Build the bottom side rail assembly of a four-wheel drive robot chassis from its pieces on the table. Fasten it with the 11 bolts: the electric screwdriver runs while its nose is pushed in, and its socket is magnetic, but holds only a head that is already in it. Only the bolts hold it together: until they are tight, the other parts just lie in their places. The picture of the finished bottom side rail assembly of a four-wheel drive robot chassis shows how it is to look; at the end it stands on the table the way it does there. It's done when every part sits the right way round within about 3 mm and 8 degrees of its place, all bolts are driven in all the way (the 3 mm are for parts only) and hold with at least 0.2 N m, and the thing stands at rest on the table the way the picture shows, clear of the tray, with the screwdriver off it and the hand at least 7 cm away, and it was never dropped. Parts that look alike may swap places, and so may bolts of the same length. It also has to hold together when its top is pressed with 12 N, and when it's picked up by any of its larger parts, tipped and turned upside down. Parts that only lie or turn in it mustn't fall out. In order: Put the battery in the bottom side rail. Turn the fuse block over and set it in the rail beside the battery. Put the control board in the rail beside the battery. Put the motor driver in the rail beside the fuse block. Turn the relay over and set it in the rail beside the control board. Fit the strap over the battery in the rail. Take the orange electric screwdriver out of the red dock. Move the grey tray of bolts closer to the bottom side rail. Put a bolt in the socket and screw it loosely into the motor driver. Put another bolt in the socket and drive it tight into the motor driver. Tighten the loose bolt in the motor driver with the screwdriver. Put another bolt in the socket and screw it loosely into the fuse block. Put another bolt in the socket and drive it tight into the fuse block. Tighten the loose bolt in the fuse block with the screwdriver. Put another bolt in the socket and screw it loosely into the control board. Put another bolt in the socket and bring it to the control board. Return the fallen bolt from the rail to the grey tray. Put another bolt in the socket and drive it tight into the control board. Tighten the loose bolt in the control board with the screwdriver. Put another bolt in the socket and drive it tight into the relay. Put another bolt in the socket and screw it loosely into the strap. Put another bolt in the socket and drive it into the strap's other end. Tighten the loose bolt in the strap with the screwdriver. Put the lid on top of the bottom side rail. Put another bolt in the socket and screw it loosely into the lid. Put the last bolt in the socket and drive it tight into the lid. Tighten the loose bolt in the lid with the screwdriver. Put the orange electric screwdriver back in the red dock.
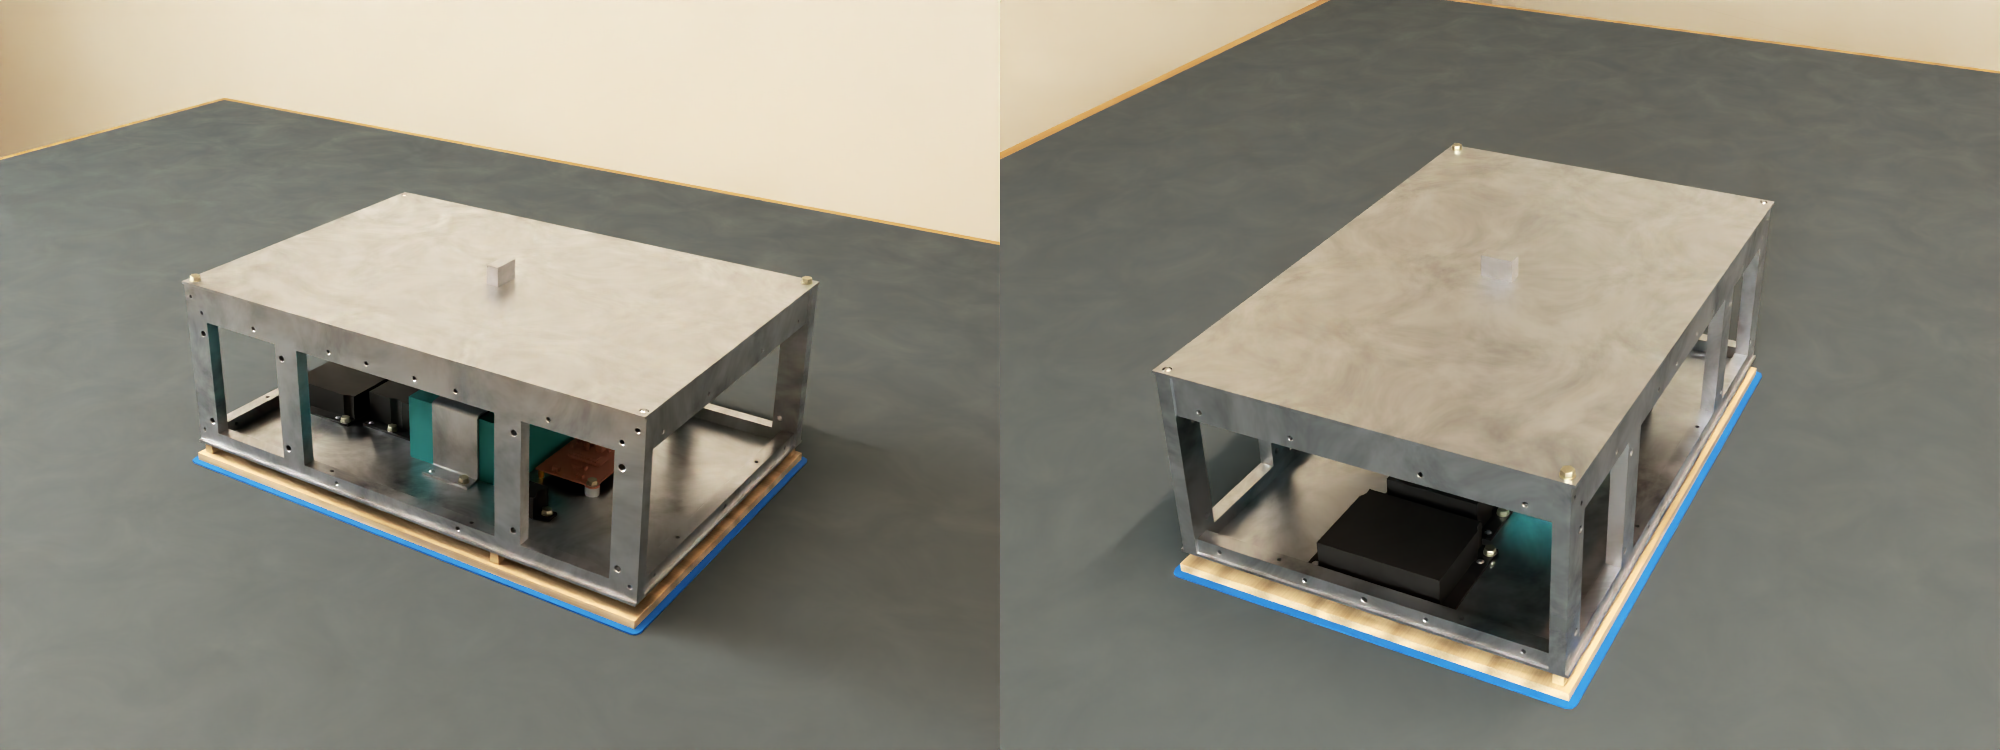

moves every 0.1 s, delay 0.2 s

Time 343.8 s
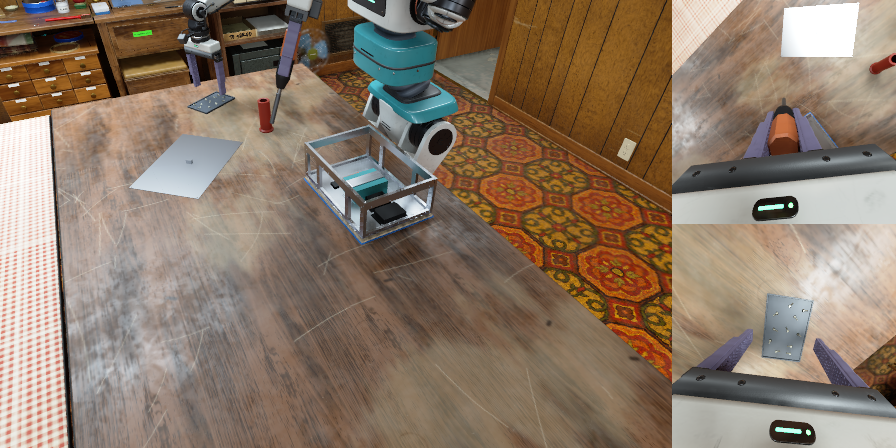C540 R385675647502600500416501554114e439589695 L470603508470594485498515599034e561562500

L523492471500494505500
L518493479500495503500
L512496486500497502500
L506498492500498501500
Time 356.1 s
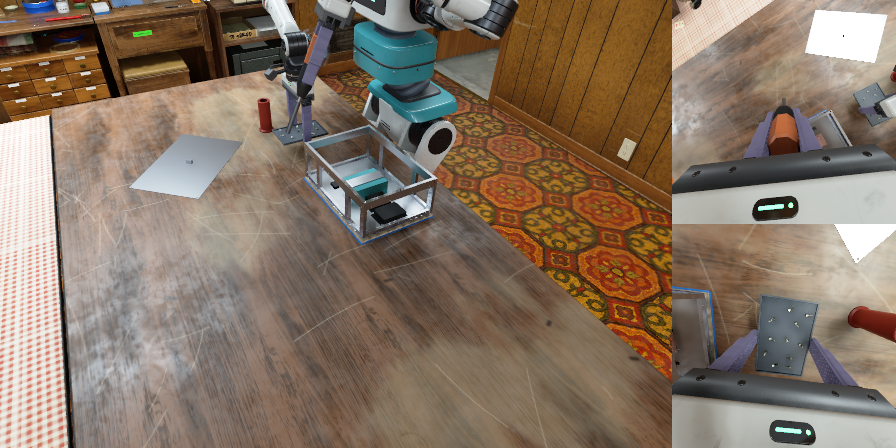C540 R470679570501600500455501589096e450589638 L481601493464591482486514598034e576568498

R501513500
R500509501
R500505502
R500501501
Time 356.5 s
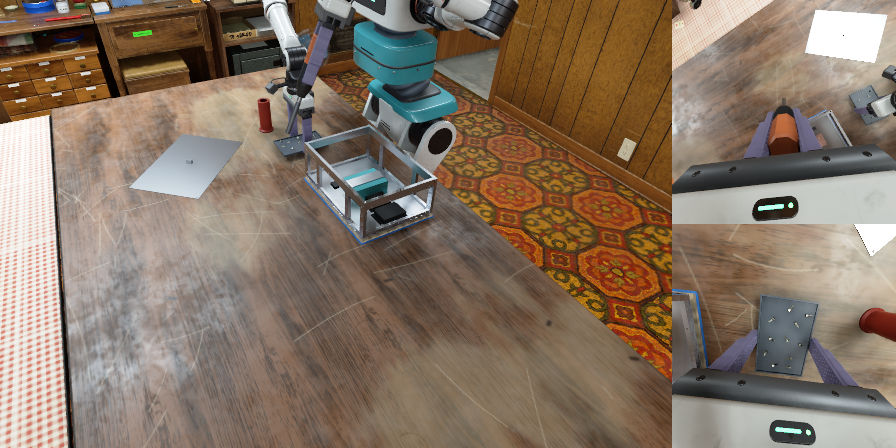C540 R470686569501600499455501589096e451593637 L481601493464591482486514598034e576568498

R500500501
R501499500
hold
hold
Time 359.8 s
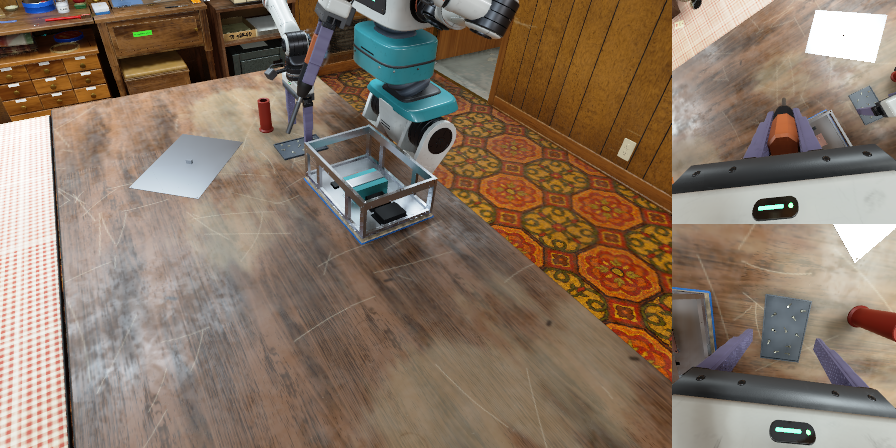C540 R470674570501600499455501589115e450585639 L482601493464591482486514598034e576567498

hold
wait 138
R500499500
R500494500
R499488500
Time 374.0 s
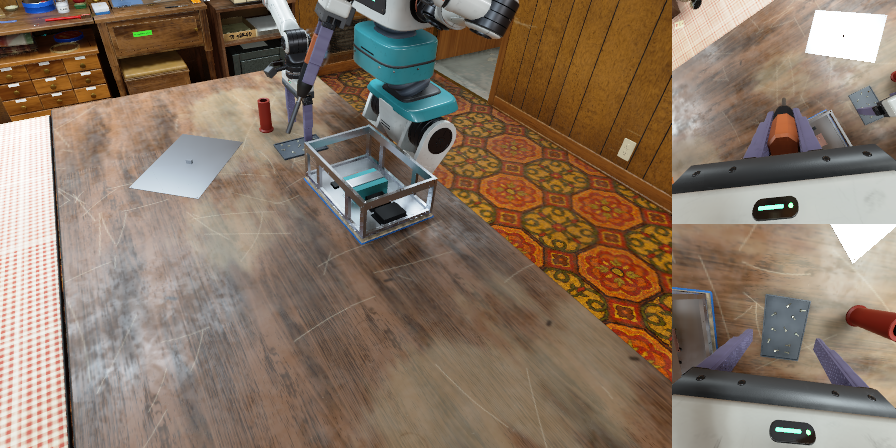C540 R470673570501600499455501589115e450585639 L482601493464591482486514598034e576567498

R498480502
R495474507
R487473517
R479477526
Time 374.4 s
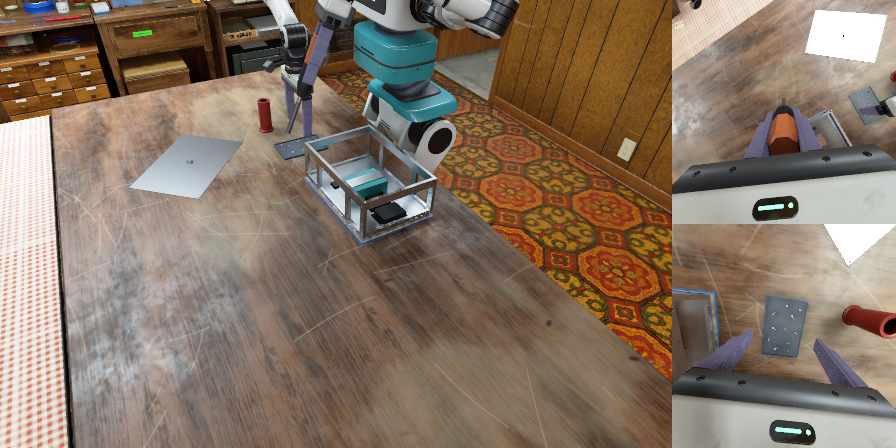C540 R469667570501600499455501589115e449580641 L482601493464591482486514598034e576567498

R479481528
R482484524
R487489517
R492493511
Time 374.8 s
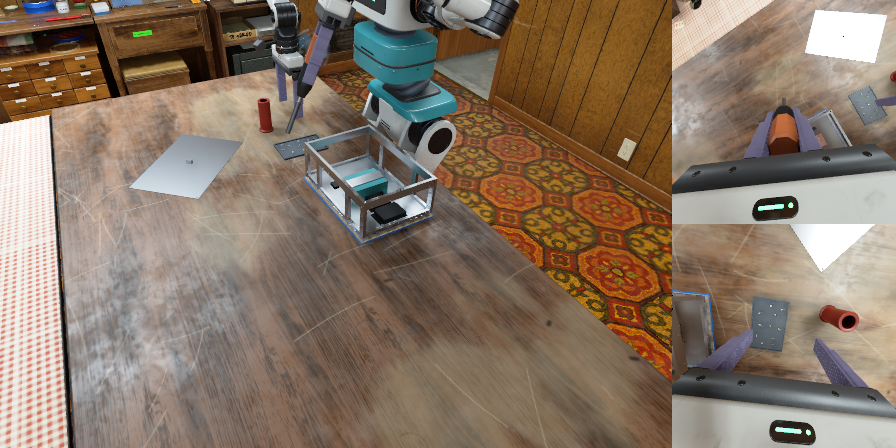C540 R461657581501600499455501589115e443575654 L481601493464591482486514598034e576567498

R496497505
hold
hold
hold
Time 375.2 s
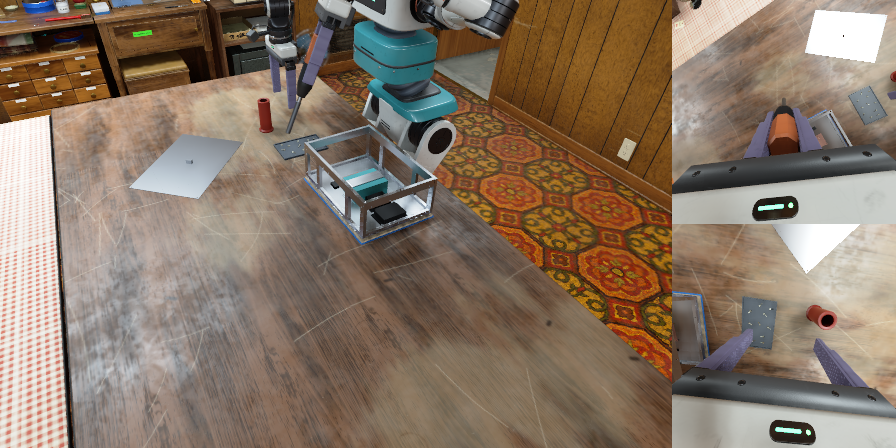C540 R458655585501600499455501589115e442574657 L482601493464591482486514598034e576567498

hold
hold
B499500502
R502500498500499500500 L505499498500499500500 B495500512
R506500491500497500500 L516498493500497500500 B488500530
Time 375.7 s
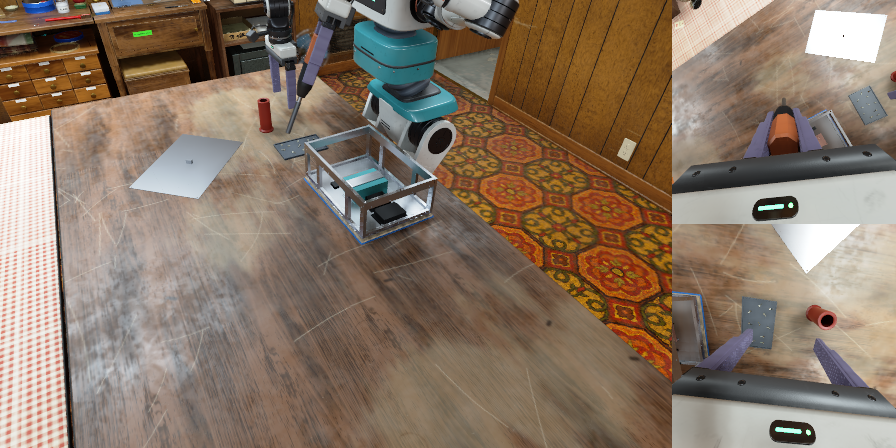C540 R458655584501600499455501589115e442574656 L482601493464591482486514598034e576567498

R511499482500495500500 L529498488500495501500 B480499547
R515498479500494501500 L535498487500494501500 B476499555
R513499485500495501500 L528498492500495500500 B477499553
R504500495 L510498498 B482499543
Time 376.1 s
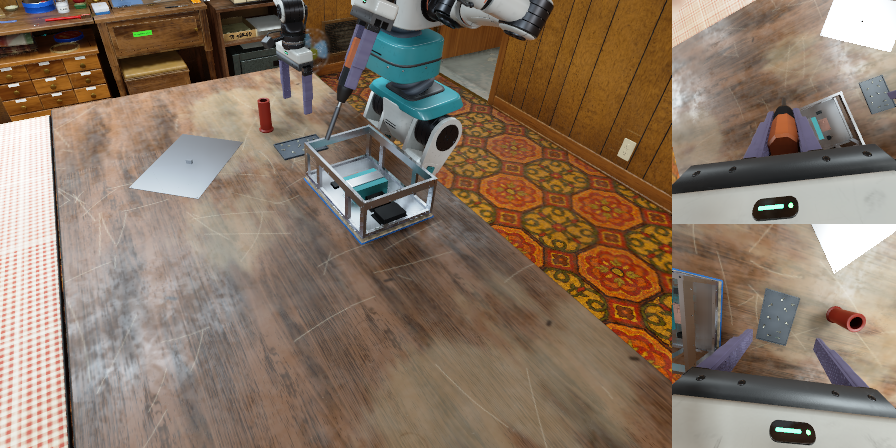C540 R476655571501600500439501579115e450574640 L516601486468591475467514593034e607571507

R493501505499501500500 L489499503500502499500 B490499526
R485500514499505499500 L471499506500505499500
R483501517500507499500 L463499507500506499500
R486501514500505500500 L470499507500505500500
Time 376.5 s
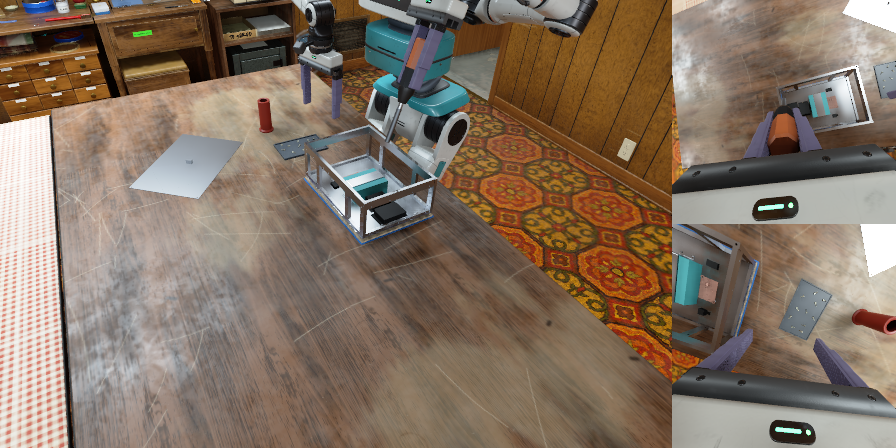C540 R485654568501600500433501574115e453574635 L532600486470591473461514591034e620570514

R494500508500503500500 L486498505499503501500
R499499504 L497498502
hold
L499499500
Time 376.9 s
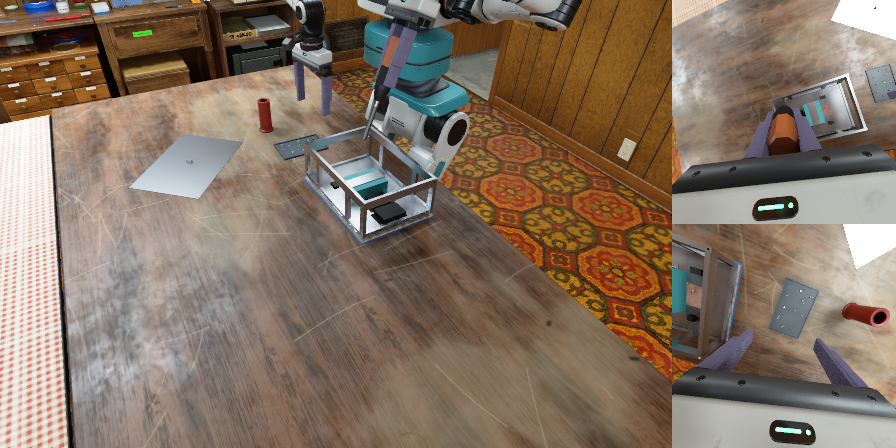C540 R481655572501600499438501578115e450574640 L523600488468591474465514593034e614568512

L499499501
hold
hold
hold
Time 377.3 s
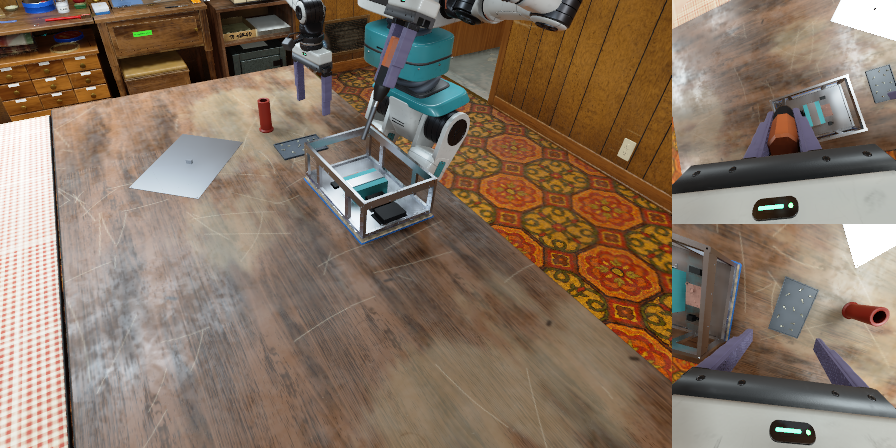C540 R481655573501600500438501578115e450574640 L523601488468591474465514593034e614568512

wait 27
R500500500500500500487
R497503500501498500500
R494508500502494499460
R487515499503489498460
R481521498505483498460
R476529497507478497460
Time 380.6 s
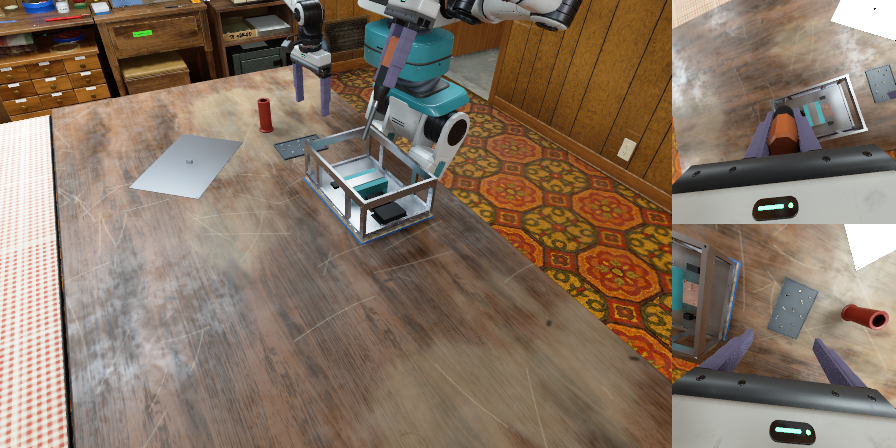C540 R480656572502600501434500575101e450575639 L523601488468591474465514593034e614568512

R473534496507474495460
R473532497506475495460
R476526499505479496460
R483519499504485497460
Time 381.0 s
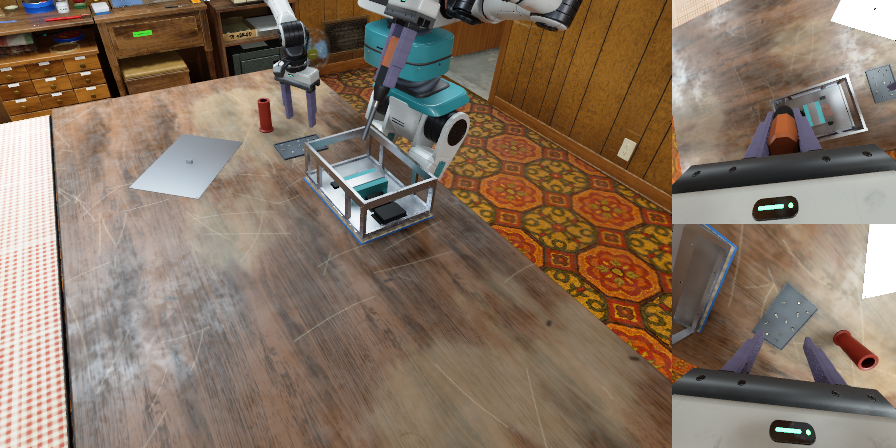C540 R468670571506599513412499547063e453587633 L523601488469591474465514593034e614568512

R489512500502491498476
R495505500
R498501500500499500500
hold
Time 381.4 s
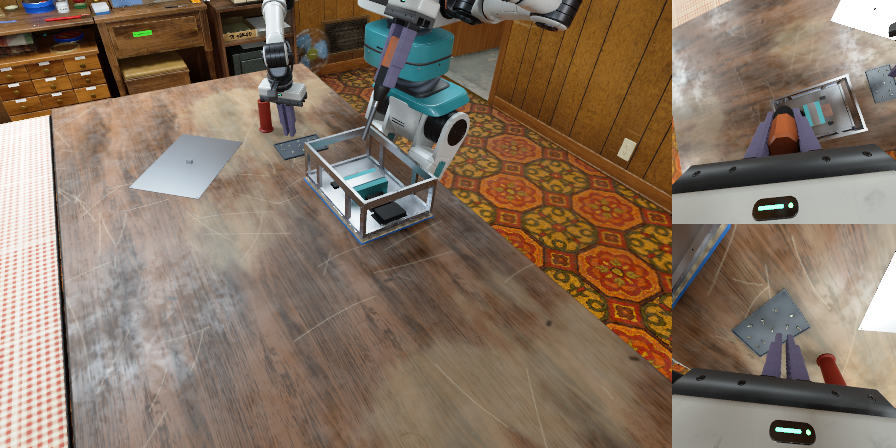C540 R462677571508598520405501530009e456591630 L523601488468591474465514593034e614568512

hold
hold
R500500500
hold
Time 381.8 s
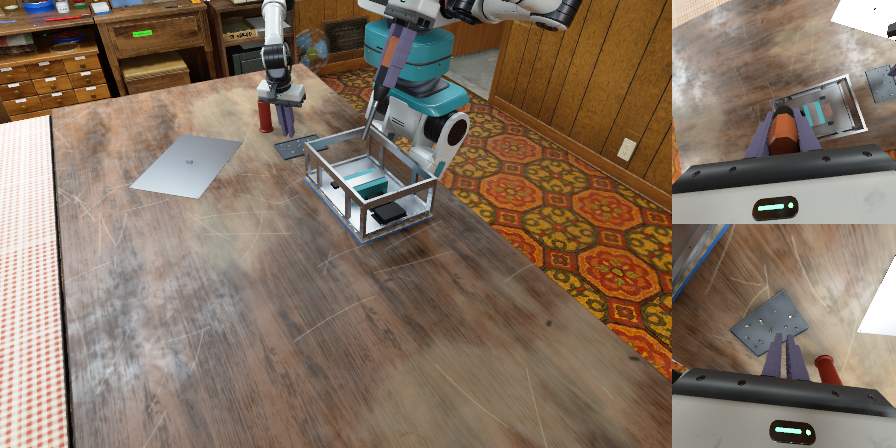C540 R461677571508598520404501529009e456592630 L523601488468591474465514593034e614568512

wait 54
R500503501
R500507502
R500512503500501501500
R501516504
R501515503
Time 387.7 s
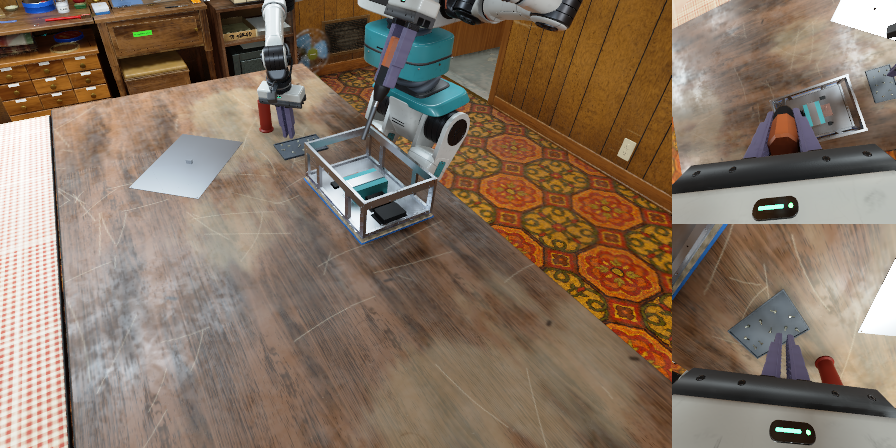C540 R461680571507598520404501529009e456593630 L523601488468591474465514593034e614568512

R500510502499501500500
R500506501
R500506502
R501506501
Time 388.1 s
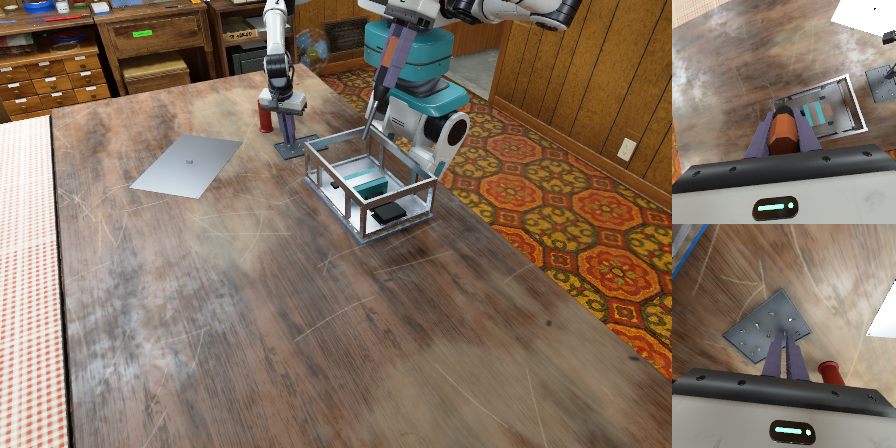C540 R462685572507598520405501531009e456595631 L523601488468591474465514593034e614568512

R500505500
R500503500
hold
hold
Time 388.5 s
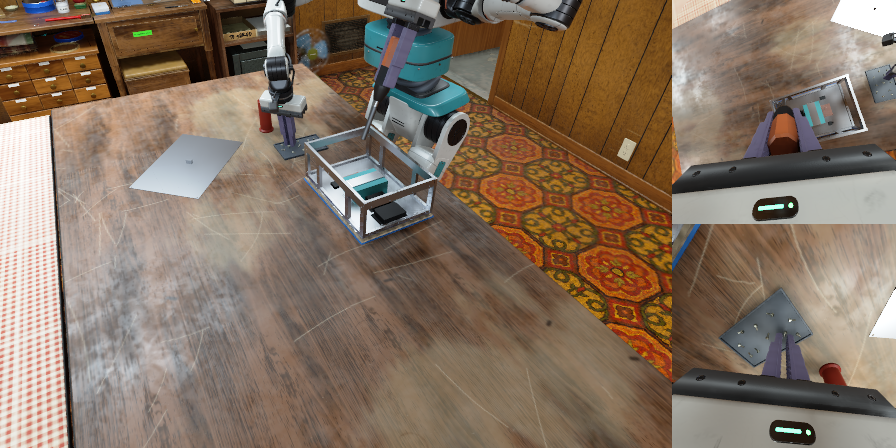C540 R462687573507598519405501531009e456596631 L523600488468591474465514593034e614568512

hold
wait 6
R500503500500500500492
hold
hold
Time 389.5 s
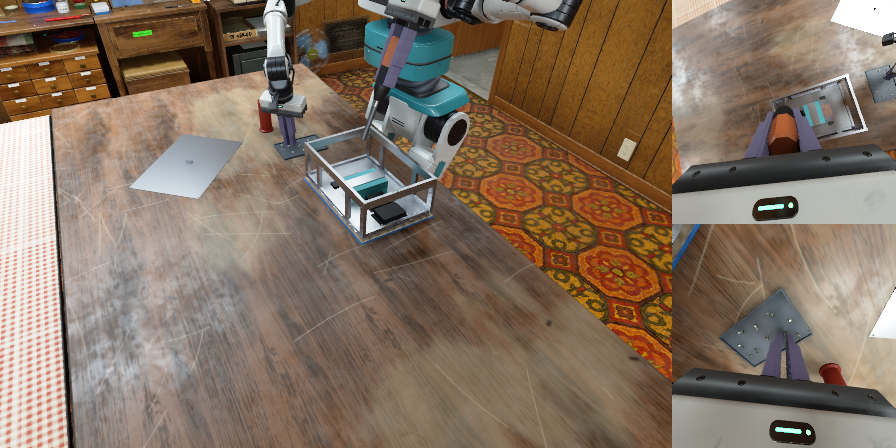C540 R462687573507598519405501531009e456596631 L523600488468591474465514593034e614568512

hold
R500503501
hold
hold
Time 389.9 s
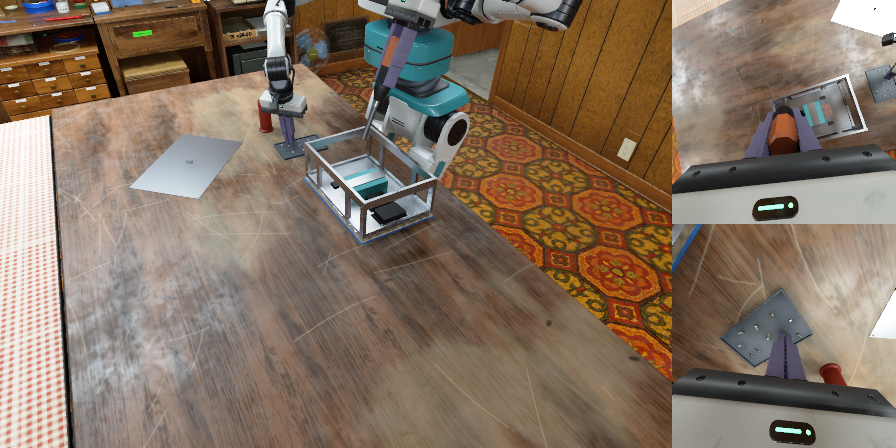C540 R462687572507598519405501531002e456596631 L523600488468591474465514593034e614568512

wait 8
R500500501 L499500503501501500500
R500496501 L498501507502503499500
R501488501 L495503516503507498500
R502480500500499500500 L492504524505511498500
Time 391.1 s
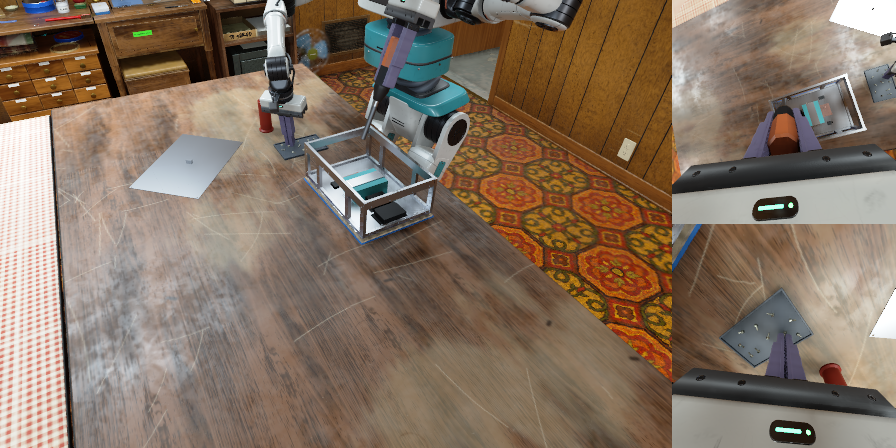C540 R462687573507598519405501531002e456596631 L523601489468592475467513593034e614568512

R507476499495494497500 L489507534508516497500
R516474499489489494500 L488509542510519497500
R525472498482483492500 L487510547511521498500
R533471497478479492500 L486510549511522499500
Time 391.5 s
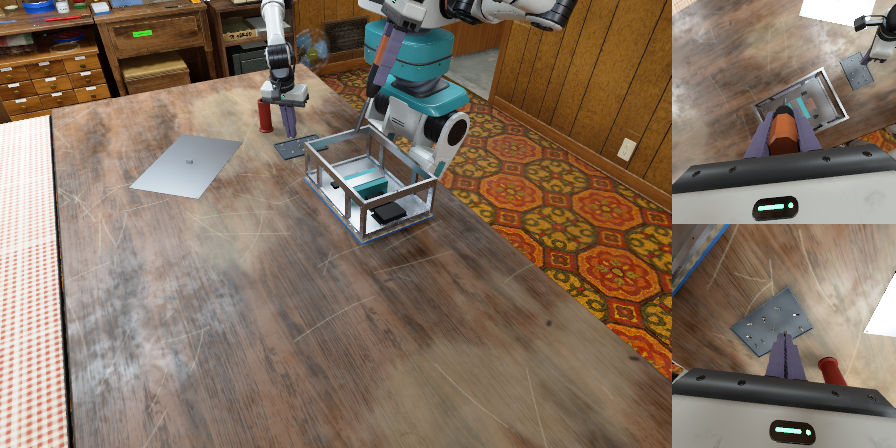C540 R464678572508599515403505525002e454592633 L519604501469595491486505599034e611568511

R537470495475477493500 L486510550511523500500e487500497
R537470495474477494500 L486511550512522501500
R534470496475478496500 L486508548512522503500
R532472496476480498500 L486506546512521504500
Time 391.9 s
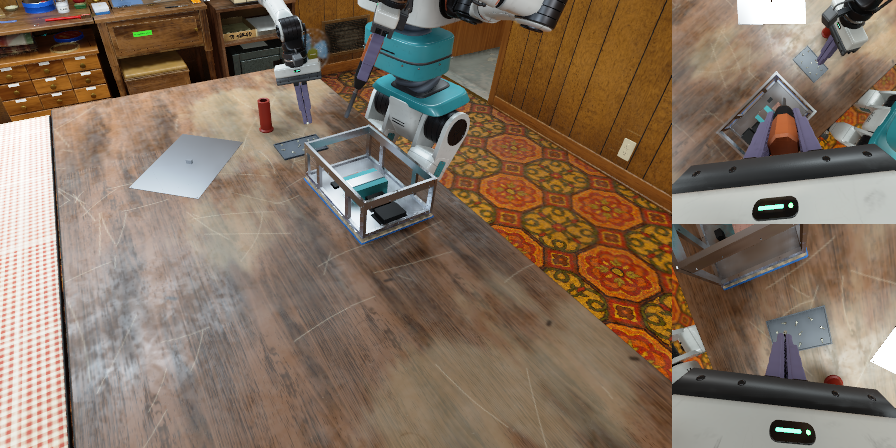C540 R480663570520596481403517484002e443587654 L512610525472594520523487596034e603568510

R528476496479484500500 L488506541511518504500
R522480497482487501500 L490506534509515504500
R515486498487491501500 L493503523507511503500
R509491499492495500500 L496501514504506502500
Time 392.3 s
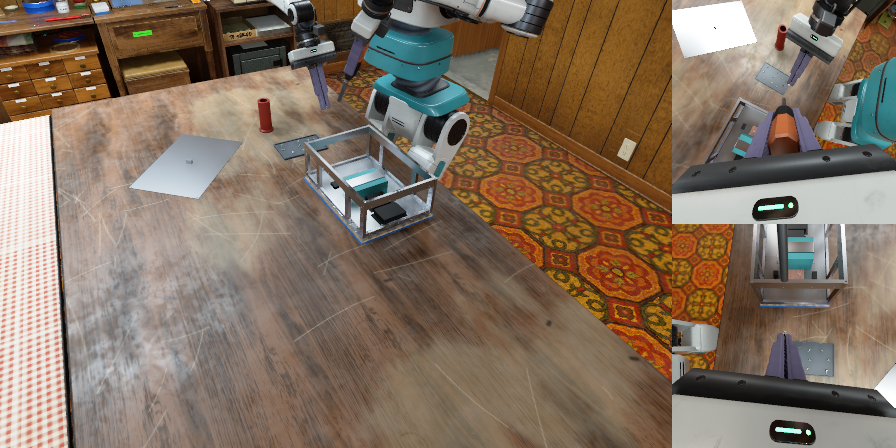C540 R491654569527587459409508459002e440588663 L507612542475588540547475585034e598571508

R504496499496497500500 L498500506502503501500e499499500
L500499502501501501500
R501500500 L500499500
hold
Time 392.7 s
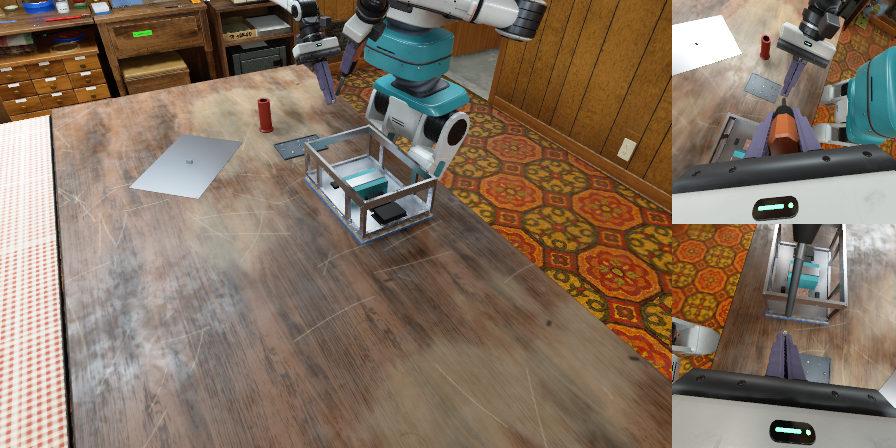C540 R495650568529583452413502451002e440589667 L505613547477585547555472578034e595572508

hold
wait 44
L500500501501498499500
L500501502502495497500
L499504504503489494500
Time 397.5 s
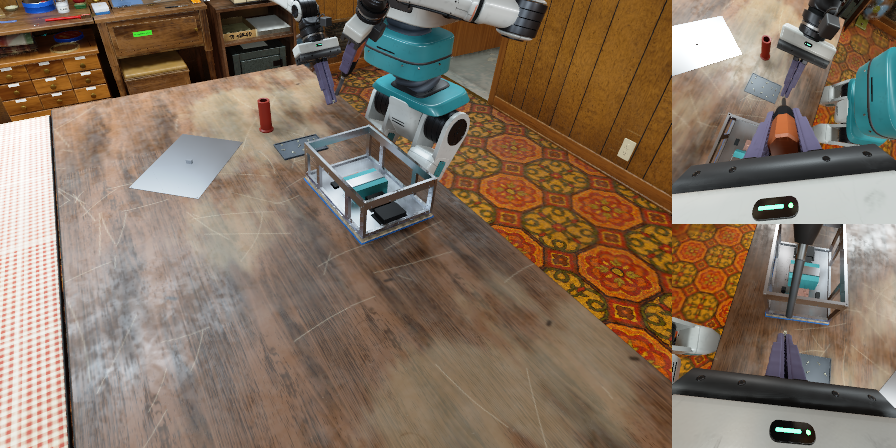C540 R495650568529583452413503451002e440589667 L505613547476585547555472579034e595572508

L498507506504484491500
L497508506504482490500
L497508506504483490500
L498506505504487493500
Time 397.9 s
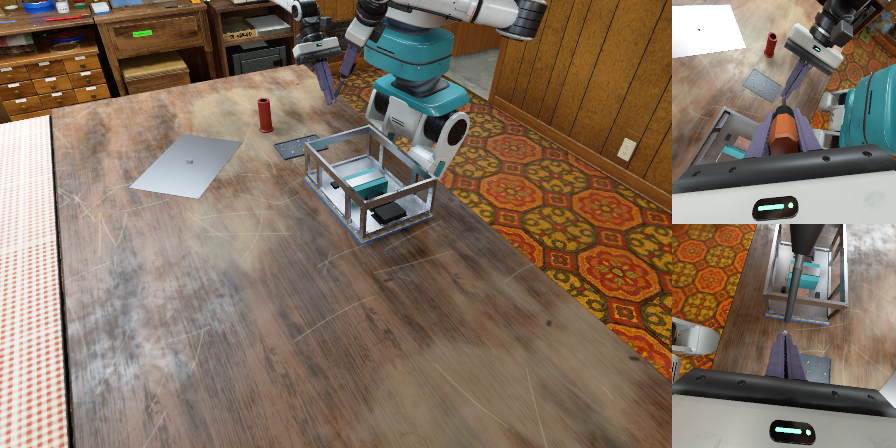C540 R495650568529583452413503451002e440589667 L505616549477585547536463586034e594572508

L499504502503491496500
R500499500 L500501500501495498500
hold
hold
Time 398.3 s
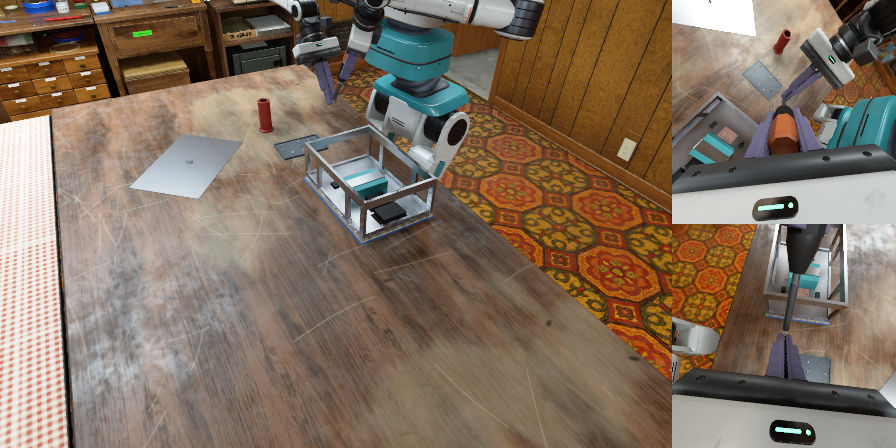C540 R495650568529583452413503451002e440589667 L504619550477585546516456589034e594572508

hold
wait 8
L500500501
L499502502500502501500
L499502502498508504500
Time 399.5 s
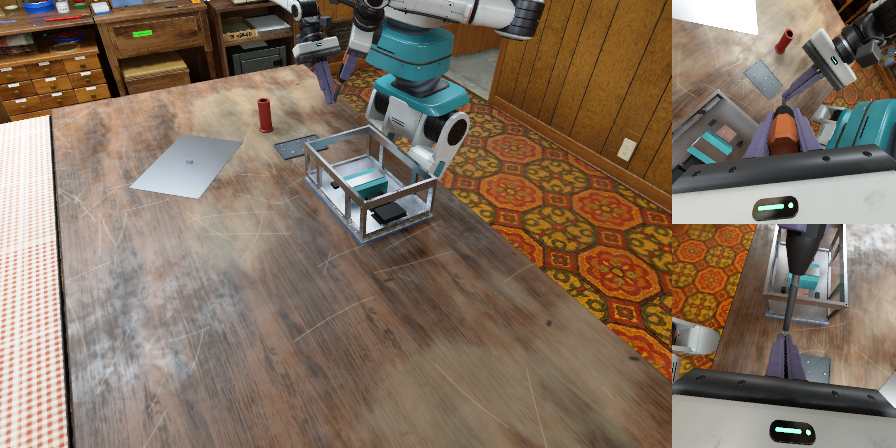C540 R495650568529583452413503451002e440589667 L504619550477586546516457589034e594572508

L499501500498509505500
L500500500502493496500e501496501
Re500497499 L501500501505481490500
L501499501500498499500
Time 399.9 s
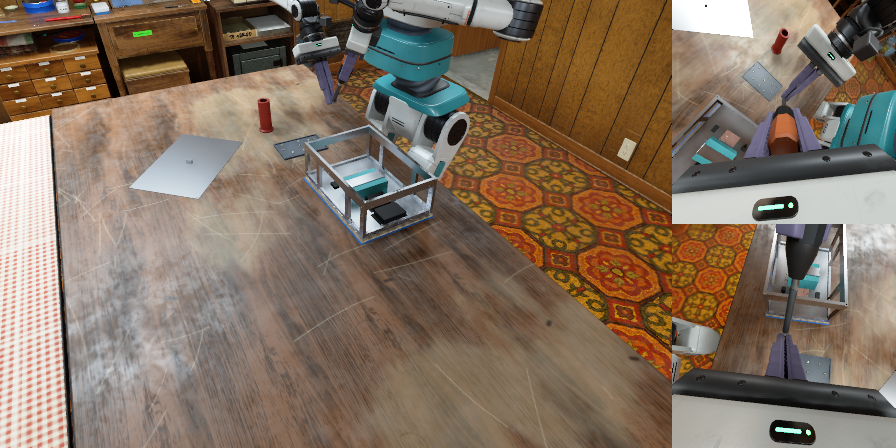C540 R495650568529583452413503451002e440589667 L503620551477585547524459588034e593572508

L501499501496516508500
R500499500 L500499500500502500500
L499499501504485491500e499494500
L499500500500499499500
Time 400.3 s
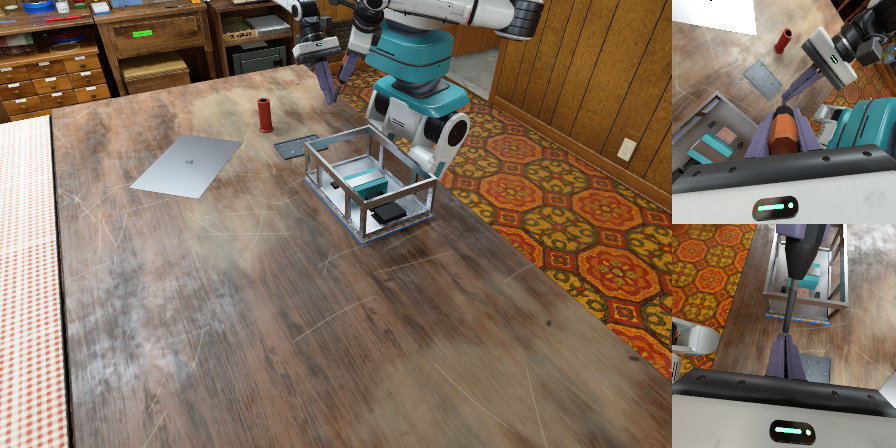C540 R495650569529583452413503451002e440588667 L504620551477586546522458588034e593572508

L499500499496516509500
L500501499500501501500
L501500500504484492500
L501499501500499500500
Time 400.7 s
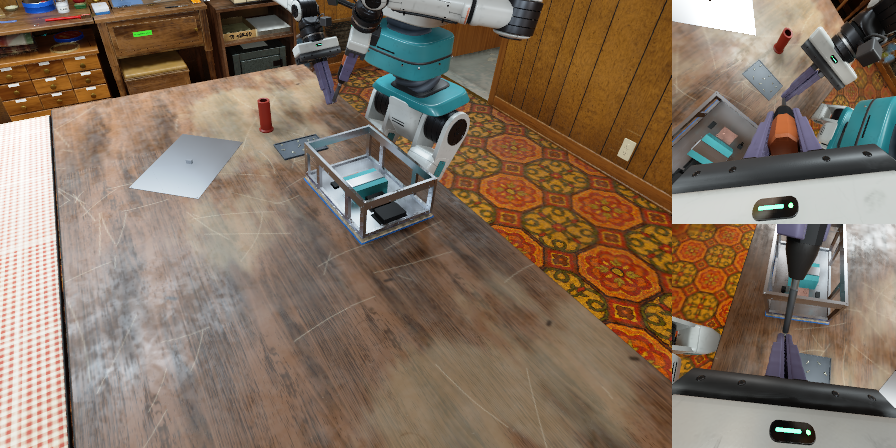C540 R495650569529583452413503451002e440588667 L503620551477586546523458588034e593572508

L501499501493524513500e499501500
L500499500489537520500
L500499500490534518500
L500500500496515508500
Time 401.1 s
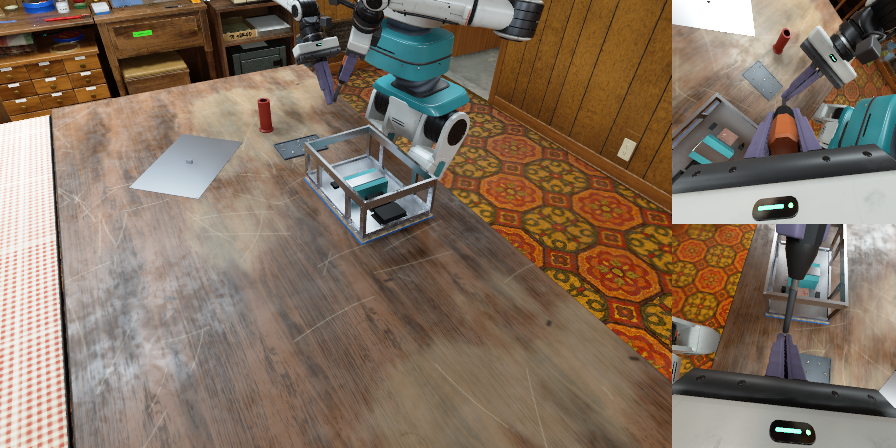C540 R495650569529583452413503451002e440588667 L504620551477586546536463586034e593573508

L501500500501497498500
hold
hold
L500500501500499499500
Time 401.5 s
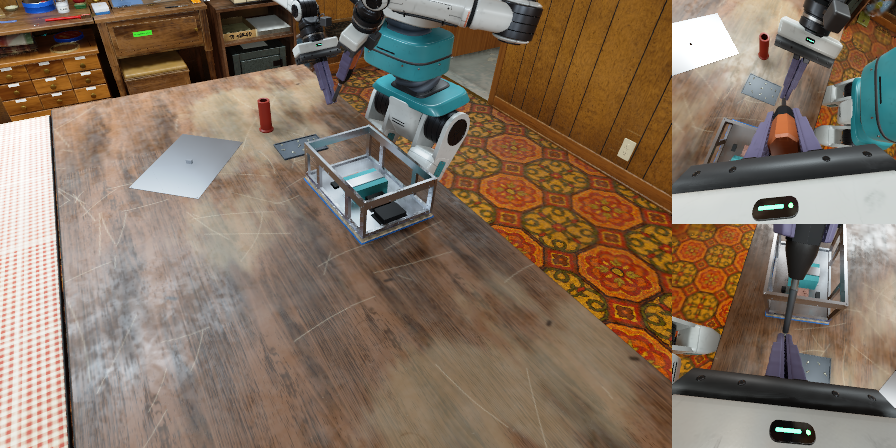C540 R495650568529583452413503451002e440588667 L503620551477586546554472579034e593574508

hold
hold
hold
hold
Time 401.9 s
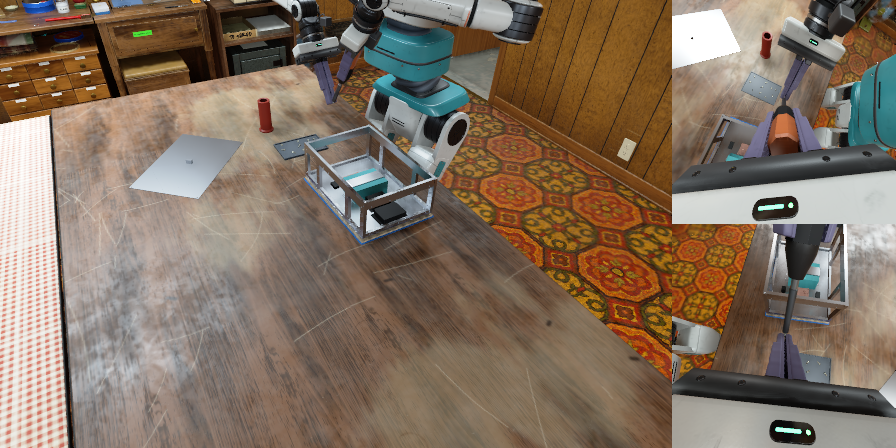C540 R495650569529583452413503451002e440588667 L503620551476586546552471581034e593574508

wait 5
L500499500500502500500
L501498499498506503500
L501498499497511506500
L500499499496515508500
L500500499496514507500
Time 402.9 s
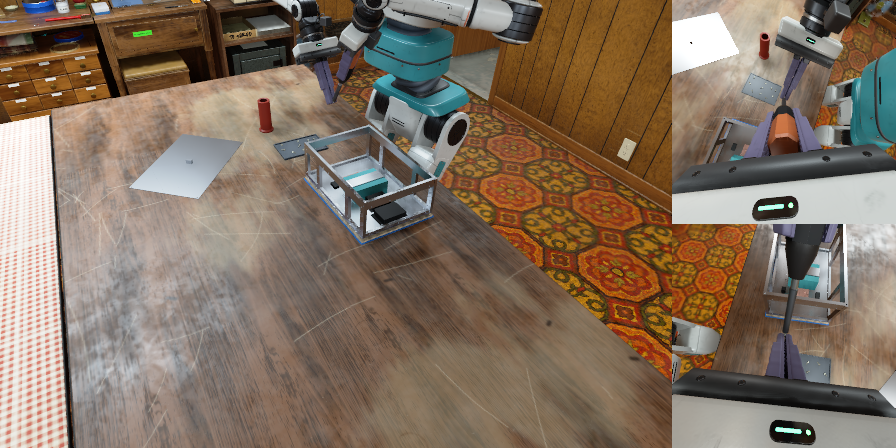C540 R495650568529583452413503451002e440588667 L504620551476586546560476576034e593574508

L500500500501496497500
L501500501505480489500e501494501
L501499501501495498500
L500498502496516509500
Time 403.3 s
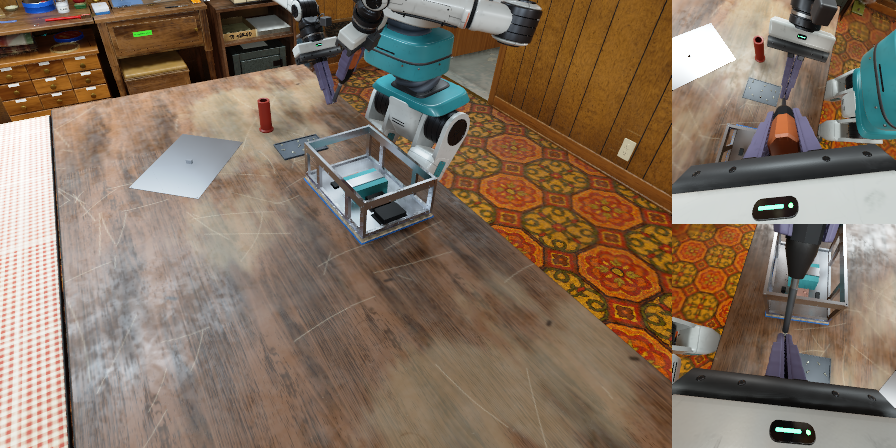C540 R495650568529583452413503451002e440588667 L504620551477586546557473578034e593574508

L499499501499504502500
L498500500505484491500
L499500500501496498500
L500500499495516509500
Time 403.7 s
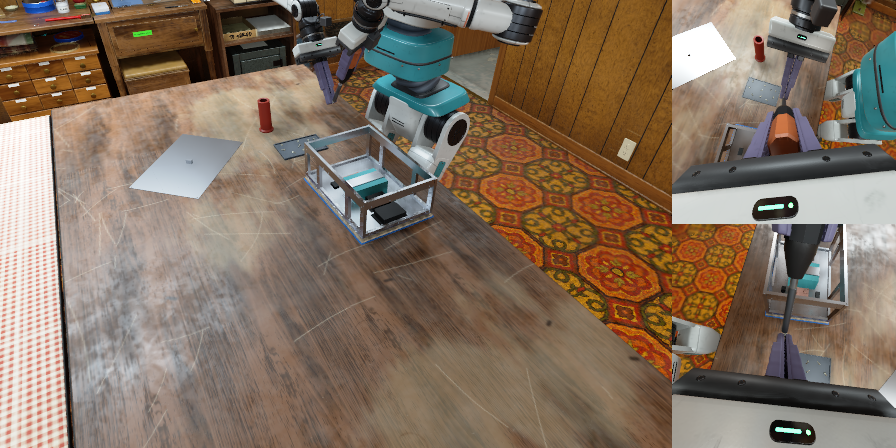C540 R495650569529583452413503451002e440588667 L503620551477586546557473578034e593574508

L501500500499504502500e501498500
L501500500505484491500
L501500500500497498500
L500500500493523512500
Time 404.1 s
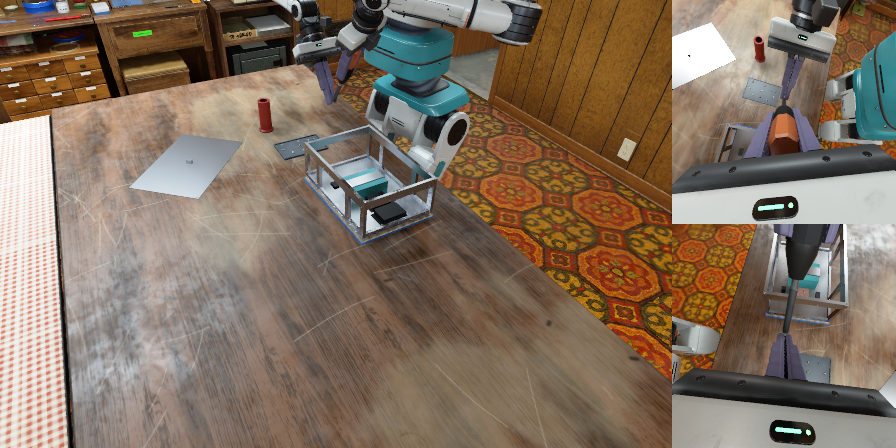C540 R495650568529583452413503451002e440588667 L503620551477585546557473578034e593574508

L500500500490536519500
L500499500490535519500
L501499500495517509500
L500499500500498499500
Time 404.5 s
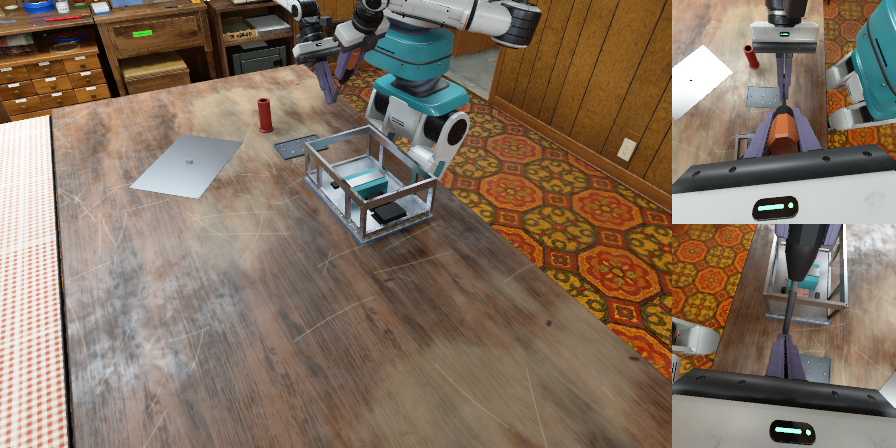C540 R495650568529583452413503451002e440588667 L503620551476586546587498549034e593577507

L500499500502494496500
hold
hold
hold
